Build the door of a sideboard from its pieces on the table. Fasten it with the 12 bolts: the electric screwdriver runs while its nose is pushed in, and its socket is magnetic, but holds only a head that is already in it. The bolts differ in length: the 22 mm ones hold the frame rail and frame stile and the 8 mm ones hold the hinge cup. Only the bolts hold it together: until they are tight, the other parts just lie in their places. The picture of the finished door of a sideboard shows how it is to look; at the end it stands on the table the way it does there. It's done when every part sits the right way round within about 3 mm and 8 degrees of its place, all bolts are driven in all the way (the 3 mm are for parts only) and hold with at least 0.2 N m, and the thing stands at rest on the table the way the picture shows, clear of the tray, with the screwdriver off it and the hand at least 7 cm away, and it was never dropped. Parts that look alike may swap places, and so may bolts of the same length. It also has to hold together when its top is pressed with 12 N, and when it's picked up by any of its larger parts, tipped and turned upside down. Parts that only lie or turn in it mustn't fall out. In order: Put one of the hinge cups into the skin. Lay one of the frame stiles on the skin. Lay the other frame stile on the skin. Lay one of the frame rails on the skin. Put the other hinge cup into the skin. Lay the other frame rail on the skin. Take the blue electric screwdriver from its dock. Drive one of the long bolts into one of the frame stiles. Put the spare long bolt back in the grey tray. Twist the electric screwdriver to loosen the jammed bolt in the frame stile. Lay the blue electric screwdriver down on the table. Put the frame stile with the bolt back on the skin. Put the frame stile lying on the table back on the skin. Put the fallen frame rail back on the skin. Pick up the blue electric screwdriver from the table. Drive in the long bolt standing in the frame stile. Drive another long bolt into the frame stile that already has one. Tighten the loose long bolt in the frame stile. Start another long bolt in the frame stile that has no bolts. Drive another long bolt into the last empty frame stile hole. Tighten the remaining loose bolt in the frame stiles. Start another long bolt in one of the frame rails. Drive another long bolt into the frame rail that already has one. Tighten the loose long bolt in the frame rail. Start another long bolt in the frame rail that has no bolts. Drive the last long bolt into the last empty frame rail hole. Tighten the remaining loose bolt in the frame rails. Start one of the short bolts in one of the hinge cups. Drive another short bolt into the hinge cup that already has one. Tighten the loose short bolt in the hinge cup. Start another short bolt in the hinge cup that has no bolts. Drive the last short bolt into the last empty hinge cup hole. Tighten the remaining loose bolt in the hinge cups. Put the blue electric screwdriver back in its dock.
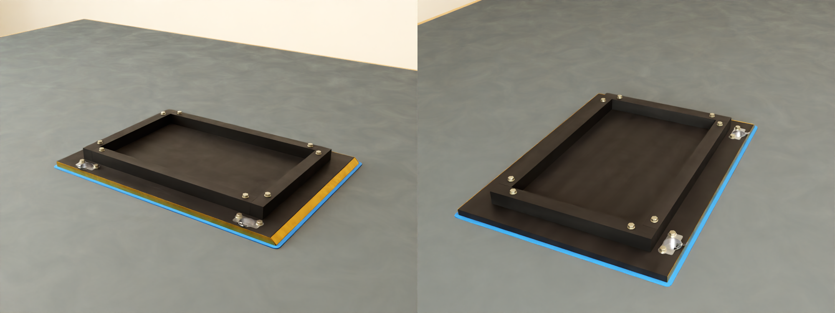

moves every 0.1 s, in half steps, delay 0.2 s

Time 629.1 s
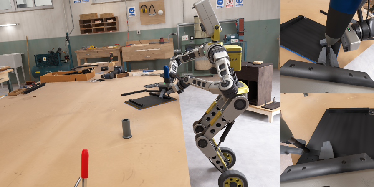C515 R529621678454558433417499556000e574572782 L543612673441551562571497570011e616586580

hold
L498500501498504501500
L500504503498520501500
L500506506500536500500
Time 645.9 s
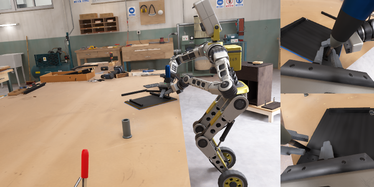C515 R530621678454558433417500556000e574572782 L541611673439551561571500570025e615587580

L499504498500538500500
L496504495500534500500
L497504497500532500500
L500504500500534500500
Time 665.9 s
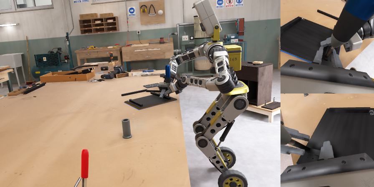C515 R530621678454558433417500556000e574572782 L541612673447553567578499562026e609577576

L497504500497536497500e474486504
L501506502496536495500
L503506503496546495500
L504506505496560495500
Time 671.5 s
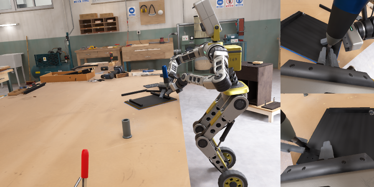C515 R529621678454558433417499556000e573572782 L542612673446559560573497568011e606576577

hold
hold
hold
L487504498502498499515
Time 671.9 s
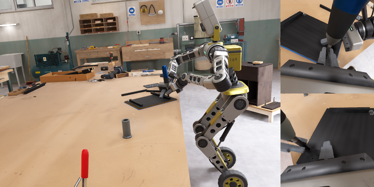C515 R529621678454558433417499556000e573572782 L542612673446559560573497568011e606576577

hold
hold
hold
L497504500500506500500
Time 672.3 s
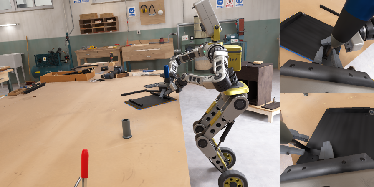C515 R529621678454558433417500556000e573572782 L541612673446559560573497568026e605576577

L498504501500522497500
L498504501502534496500
L499502498503538497500
L500504500503540497500
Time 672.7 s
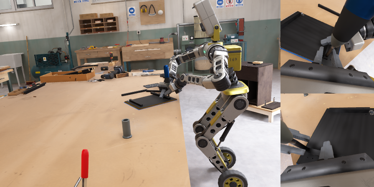C515 R529621678454558433417499556000e573572782 L541613673451559564577496563026e604574576

L498504501502542499500
L500504503503542497500
L501504502502548496500
L504504502503560497500
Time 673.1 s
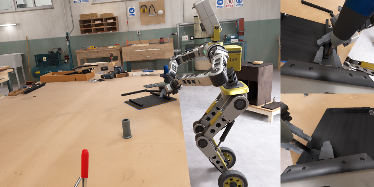C515 R529621678454558433417499556000e574572782 L541613673472558576592494538026e600569576

L504502502506568498500
L504502502506570495500
L504500502506570495500
L504502499506568495500
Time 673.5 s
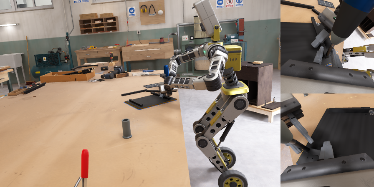C515 R529621678454558433417499556000e574572782 L542613674506556582600492498026e593577582

L505504496505568493500e423510572
L505504496503568495500
L502500499502554496500
L500502497500528497500
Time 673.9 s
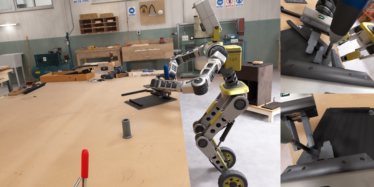C515 R529621678454558433417499556000e574572782 L543613673548551571586489450026e578583596

hold
L499504498500500500500
hold
hold
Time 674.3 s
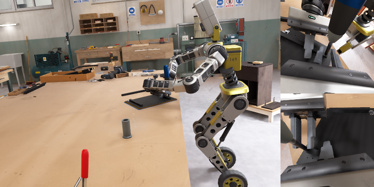C515 R529621678454558433417499556000e574572782 L544613673565549558570489430026e570583605

hold
hold
hold
hold
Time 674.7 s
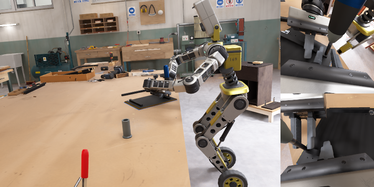C515 R529621678454558433417499556000e574572782 L544613673565550558571489430026e570583605

hold
hold
hold
L497502500500500500492
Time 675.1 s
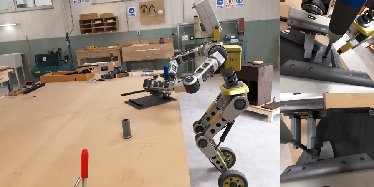C515 R529621678454558433417499556000e574572782 L544613673565550558571489430026e570583605

L500502500500500503500
L500502500498500504500
L500504500497500505500
L498504501498500507482
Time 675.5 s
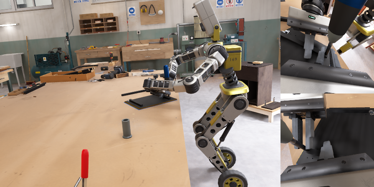C515 R529621678454558433417499556000e574572782 L544613673564550558571490430018e570583604

hold
L500502500498498501500
L498502501500478500500
L495502504500456500500
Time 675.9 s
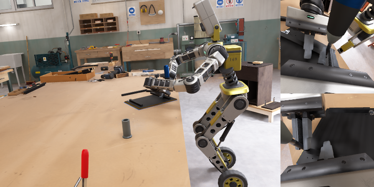C515 R529621678454558433417499556000e574572782 L544613673562554557571492430011e571583603

L495502504502442499500
L493502504502442499500
L493500504502440499500
L493500504502440499500
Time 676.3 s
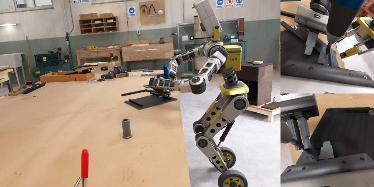C515 R529621678454558433417499556000e574572782 L544613673544554571587492452011e579582594

L490500504501440502500
L490500504501440502500
L489500502501438502500
L486500499500440500500
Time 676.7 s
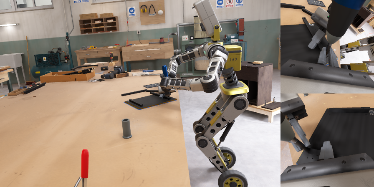C515 R529621678454558433417499556000e574572782 L543613673511555583599491492011e592577582

L487500498500450500500
L487500498500460503500
L487500498501468502500
L489500499501470502500
